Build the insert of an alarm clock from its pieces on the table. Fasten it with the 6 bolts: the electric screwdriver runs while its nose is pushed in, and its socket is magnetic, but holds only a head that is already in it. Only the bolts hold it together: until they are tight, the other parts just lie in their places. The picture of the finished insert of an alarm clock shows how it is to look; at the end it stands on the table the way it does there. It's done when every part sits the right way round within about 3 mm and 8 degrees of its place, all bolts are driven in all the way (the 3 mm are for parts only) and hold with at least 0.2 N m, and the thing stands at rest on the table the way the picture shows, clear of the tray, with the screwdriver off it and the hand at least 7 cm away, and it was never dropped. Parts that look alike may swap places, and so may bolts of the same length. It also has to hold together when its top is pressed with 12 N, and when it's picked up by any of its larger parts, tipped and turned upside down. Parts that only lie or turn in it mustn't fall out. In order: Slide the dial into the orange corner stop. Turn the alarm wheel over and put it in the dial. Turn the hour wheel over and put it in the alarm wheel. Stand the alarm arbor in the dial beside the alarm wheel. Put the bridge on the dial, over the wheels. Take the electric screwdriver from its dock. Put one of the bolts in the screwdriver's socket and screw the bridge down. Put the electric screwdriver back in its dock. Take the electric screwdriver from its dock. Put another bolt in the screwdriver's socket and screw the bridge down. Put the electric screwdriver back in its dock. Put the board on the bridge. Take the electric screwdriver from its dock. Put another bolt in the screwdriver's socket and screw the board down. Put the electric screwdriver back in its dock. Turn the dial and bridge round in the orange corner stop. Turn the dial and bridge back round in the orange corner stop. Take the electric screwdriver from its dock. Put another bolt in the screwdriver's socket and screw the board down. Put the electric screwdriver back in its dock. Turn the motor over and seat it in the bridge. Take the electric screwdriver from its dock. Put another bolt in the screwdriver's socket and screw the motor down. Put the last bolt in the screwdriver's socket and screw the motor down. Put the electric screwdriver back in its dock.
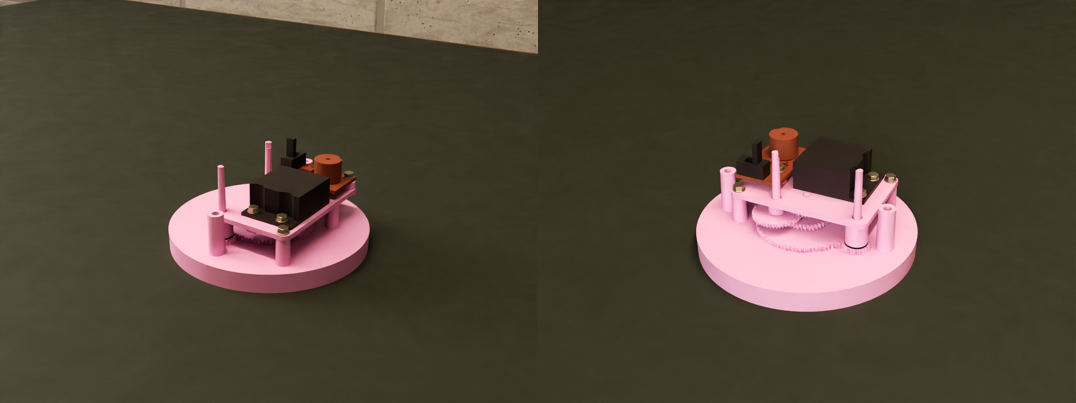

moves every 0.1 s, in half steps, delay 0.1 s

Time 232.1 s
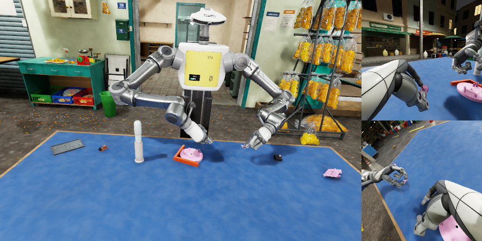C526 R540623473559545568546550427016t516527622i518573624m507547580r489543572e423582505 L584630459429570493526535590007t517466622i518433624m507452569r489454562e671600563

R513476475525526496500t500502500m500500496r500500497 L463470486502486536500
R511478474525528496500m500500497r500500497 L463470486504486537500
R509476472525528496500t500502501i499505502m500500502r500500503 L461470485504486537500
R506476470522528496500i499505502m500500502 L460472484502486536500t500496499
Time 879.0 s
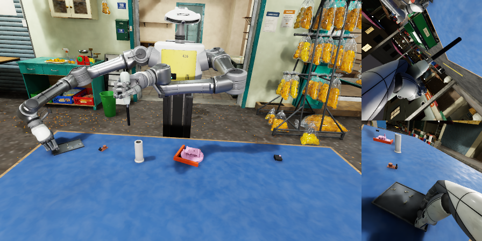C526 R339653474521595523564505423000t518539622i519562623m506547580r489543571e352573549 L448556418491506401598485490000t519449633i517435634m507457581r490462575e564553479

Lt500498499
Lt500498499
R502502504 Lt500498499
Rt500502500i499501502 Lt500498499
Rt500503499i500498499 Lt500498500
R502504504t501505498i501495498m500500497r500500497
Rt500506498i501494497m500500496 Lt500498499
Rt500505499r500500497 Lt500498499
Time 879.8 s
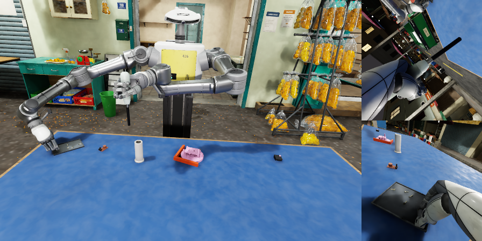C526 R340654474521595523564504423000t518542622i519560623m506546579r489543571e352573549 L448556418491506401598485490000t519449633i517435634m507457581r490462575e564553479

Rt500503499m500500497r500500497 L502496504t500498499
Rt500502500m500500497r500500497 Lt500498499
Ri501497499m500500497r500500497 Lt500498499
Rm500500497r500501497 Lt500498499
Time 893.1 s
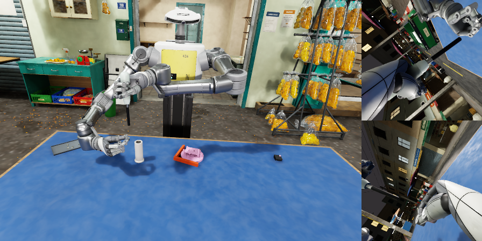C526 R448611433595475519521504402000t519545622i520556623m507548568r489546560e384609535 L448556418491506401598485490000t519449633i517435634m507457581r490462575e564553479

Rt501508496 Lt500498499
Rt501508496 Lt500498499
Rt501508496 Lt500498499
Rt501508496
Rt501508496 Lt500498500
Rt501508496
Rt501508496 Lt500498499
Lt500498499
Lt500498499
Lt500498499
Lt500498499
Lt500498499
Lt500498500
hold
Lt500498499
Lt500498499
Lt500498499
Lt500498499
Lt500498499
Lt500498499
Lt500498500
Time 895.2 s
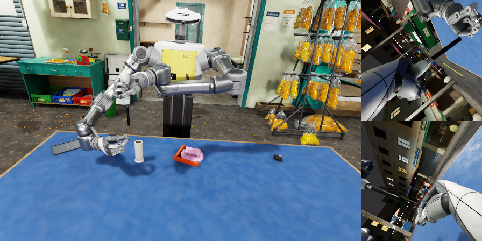C526 R448611433595475519521504402000t519545622i520556623m507548568r489546560e384609535 L448556418491506401598485490000t519449633i517435634m507457581r490462575e564553479

hold
Lt500498499
R503498500498490499500 L500502503502502501500t500498499
R504500498497474498500 L499510504502504501500t500498499
R506498495495466497500t501508496 L498524503504510501500t500498499
R505498496495468497500t501508496 L496538502506514502500t500498499
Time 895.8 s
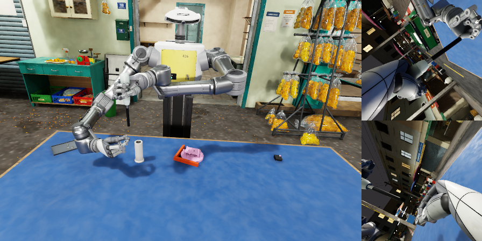C526 R448612433592474531532503405000t519545622i520556623m507548568r489546560e387608530 L447558418489506401598486488000t519449633i517435634m507457581r490462575e564554479

R503498500496478499500t501508496 L493542503506514502500t500498499
R503496502t501508496 L492538504505512503500t500498500
Rt501508496 L495528507503510502500
Rt501508496 L499522504t500498499
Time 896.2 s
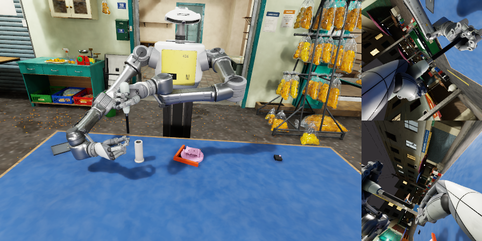C526 R448612433587474542544500410000t519545622i520556623m507548568r489546560e393604520 L445567418479510403597488478000t519449633i517435634m507457581r490462575e565561481

Rt501508496 L503514502t500498499
Rt501508496 L503508502t500498499
Rt501508496 Lt500498499
R502496504 Lt500498499
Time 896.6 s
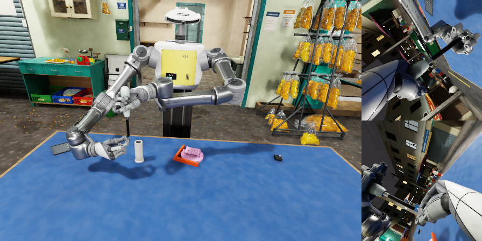C526 R448612433587474543544500410000t519544622i520556623m507548568r489546560e393604520 L445570419478510403597488477000t519449633i517435634m507457581r490462575e566565482

Lt500498499
hold
Lt500498500
L502498501
Lt500498499
Lt500498499
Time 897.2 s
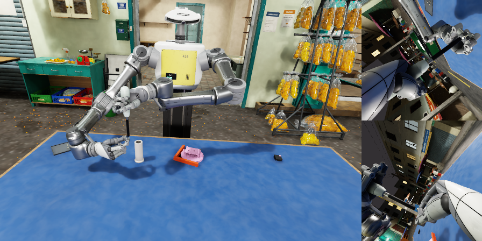C526 R448612433587474543544500410000t519544622i520556623m507548568r489546560e393604520 L445570419478510403597488477000t519449633i517435634m507457581r490462575e565565482

Lt500498499
Lt500498499
Lt500498499
Lt500498499
Lt500498500
hold
Lt500498499
Lt500498499
Lt500498499
Ri501494497 Lt500498499
Lt500498499
Lt500498499
Lt500498500
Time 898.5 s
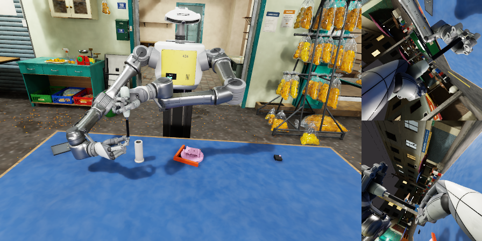C526 R448612433587474543544500410000t519545622i520556623m507548568r489546560e393604520 L444570418478510403597488477000t519449633i517435634m507457581r490462575e565565482

hold
Lt500498499
Lt500498499
Lt500498499
Lt500498499
Lt500498499
Lt500498499
Lt500498500
hold
Lt500498499
Lt500498499
Lt500498499
Lt500498499
Lt500498499
Lt500498499
hold
R499496504504498501500 Lt500498500
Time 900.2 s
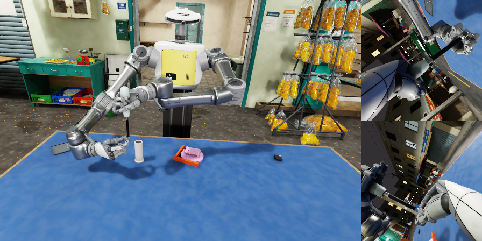C526 R448612433587474543544500410000t519545622i520556623m507548568r489546560e393604520 L444570418478510403597488477000t519449633i517435634m507457581r490462575e565565482

R498494506507498500500
R498492506506498499500 Lt500498499
R501494506506498499500 Lt500498499
R502494504 Lt500498499
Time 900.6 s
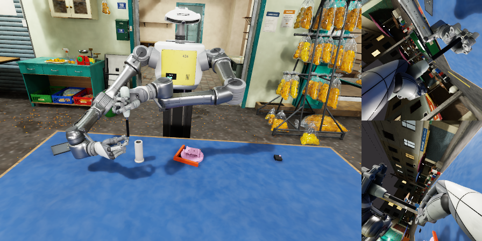C526 R447611434586472543545503411000t519545622i520556623m507548568r489546560e392604520 L444570418478510403597488477000t519449633i517435634m507457581r490462575e565565482

R500494503 Lt500498499
R500492503 Lt500498499
R502494504 Lt500498499
R502496504500496500500 Lt500498500
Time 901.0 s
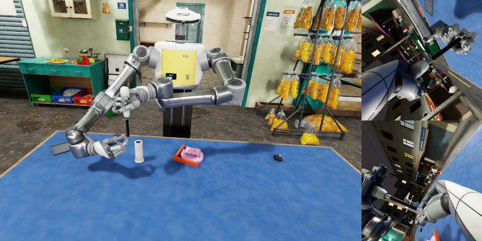C526 R447610434586471543546505411000t519545622i520556623m507548568r489546560e391603521 L444570418478510403597488477000t519449633i517435634m507457581r490462575e565565482

Lt500498500
R503496502500502500500 Lt500498499
R502496504500510500500 Lt500498499
R502496504499502502500e510508500 Lt500498499
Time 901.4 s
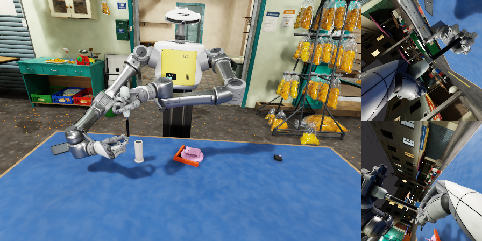C526 R447610434585471543546505412000t519544622i520556623m507548568r489546560e391603520 L444570418478510403597488477000t519449633i517435634m507457581r490462575e565565482

R503494502499492502500 Lt500498499
R506496502500498500500 Lt500498499
R502496504500510500500 Lt500498499
R499494504498506499500t501509496 Lt500498500
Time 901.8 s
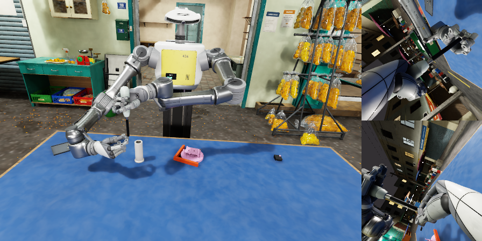C526 R447610434586471543546505412000t519545622i520556623m507548568r489546560e392604521 L445570418478510403597488477000t519449633i517435634m507457581r490462575e565565482

R500494503498498499500 Lt500498500
R504494501500496500500t501508496 Lt500498499
Lt500498499r500497493
Lt500498499
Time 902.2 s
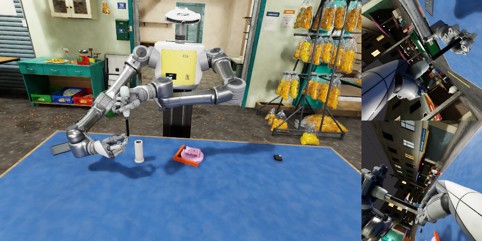C526 R447610434586471542545505411000t519545622i520556623m507548568r489546560e392605521 L444570419478510403596488477000t519449633i517435634m507457581r490462575e565564482

Lt500498499
Lt500498499r500497492
Lt500498499m500499495
Lt500498500
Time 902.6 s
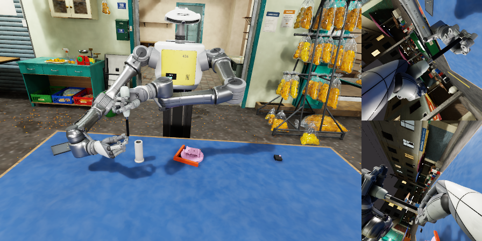C526 R447610434586471542545505411000t519545622i520556623m507548568r489546560e392605521 L444570419478511403596488477000t519449633i517435634m507457581r490463575e565564481

Lt500498500
Lt500498499m500499495
Lt500498499
Lt500498499
Lt500498499
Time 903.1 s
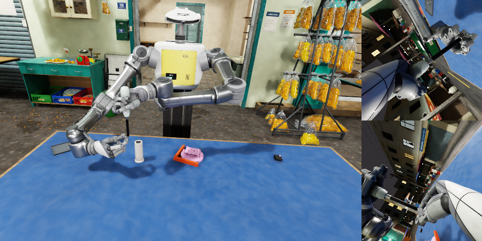C526 R447610434586471542545505411000t519545622i520556623m507548568r489546560e392605521 L444570418478511403596488477000t519449633i517435634m507458580r490463574e565564481

Lt500498499
Lt500498499
Lt500498500
Lt500498500m500499495
Lt500498499
Lt500497499
Lt500498499
Lt500498499
Lt500498499
Lt500498499
hold
hold
Lt500498500
hold
Lt500498499
Lt500497499
Lt500498499
Lt500498499
Lt500498499
Lt500498499
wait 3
Lt500498500
Ri501495497
R502498504 Lt500498499
R502500504 Lt500497499
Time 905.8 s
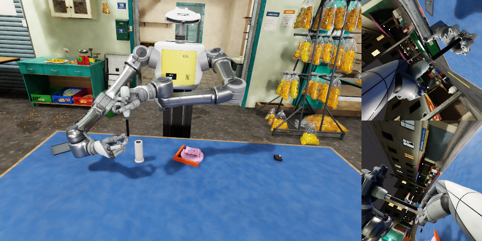C526 R447610434586471542545505411000t519545622i520556623m507548568r489546560e392605521 L444570418478511403596488477000t519449633i517435634m507458580r490463574e565564481

R503502502 Lt500498499
Lt500498499
Rt501509496 Lt500498499
Lt500498499
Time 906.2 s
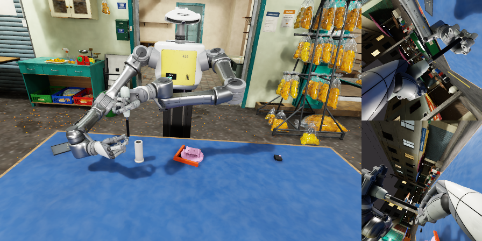C526 R447610434586471542545505411000t519545622i520556623m507548568r489546560e392605521 L444570418478510403597488477000t519449633i517435634m507458580r490463574e565565482

R500498503 Lt500498499m500499495
Lt500498499
Lt500498500
Lt500498500
Lt500498499m500499494
Lt500497499
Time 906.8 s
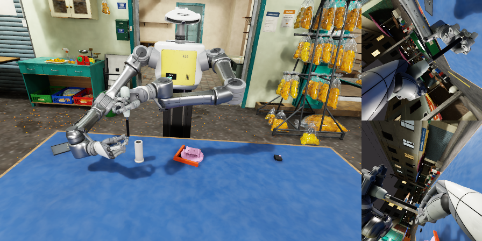C526 R447611433586471542545505411000t519545622i520556623m507548568r489546560e392605521 L444570418478510403597488477000t519449633i517435634m507458580r490463574e565565482

Lt500498499
Lt500498499
Lt500498499
Lt500498499
Lr500496492
hold
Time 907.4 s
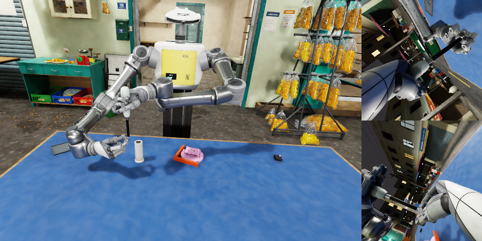C526 R447611433586471542545505411000t519545622i520556623m507548568r489546560e392605521 L444570418478510403597488477000t519449633i517435634m507459580r490463574e565565482

Lt500498500
hold
Lt500498499r500496492
Lt500497499
Ri501495498 Lt500497499
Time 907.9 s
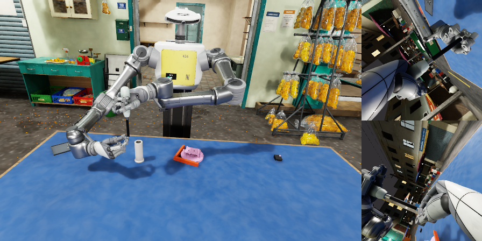C526 R447611433586471542545505411000t519545622i520556623m507548568r489546560e392605521 L444570418478510403597488477000t519449633i517435634m507459580r490464573e565565482

Lt500498499
Lt500498499
Lt500498499
Lt500498499
Lt500498499
Lt500498499
Lt500498500
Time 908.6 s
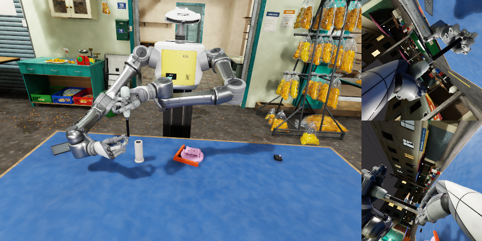C526 R447611433586471542545505411000t519545622i520556623m507548568r489546560e392605521 L444570418478510403597488477000t519449633i517435634m507459579r490464573e565565482

Lt500498500
Lt500498499
Lt500497499
Lt500497499
Lt500498499
Lt500498499
R503496502500498507500 Lt500498499
R505492503500496514500 Lt500498499
R504490505500496514500
R502492504
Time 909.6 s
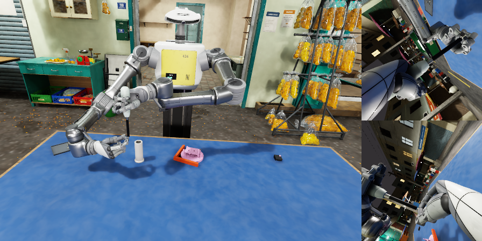C526 R447611434587475543546507412000t519545622i520556623m507548568r489546560e391604521 L444570418478510403597488477000t519449633i517435634m507459579r490464573e565565482

R502494501499496502500 Lt500498500
R503494502500492500500 Lt500498500
R503496502500500500500 Lr500496493
R502496504500512500500 Lt500497499
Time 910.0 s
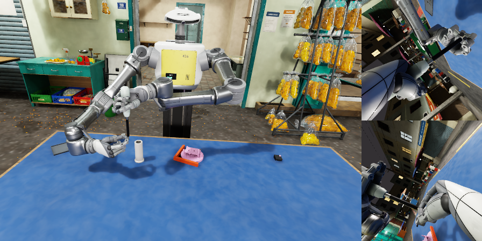C526 R447610434586478547549509413000t519545622i520556623m507548568r489546560e391602519 L444570418478510403597488477000t519449633i517435634m507459579r490464573e565565482

R501496506500508500500 Lt500497499
R503494502499490502500 Lt500497499
R504496501500494500500 Lt500498499
R504496501500510500500 Lt500498499
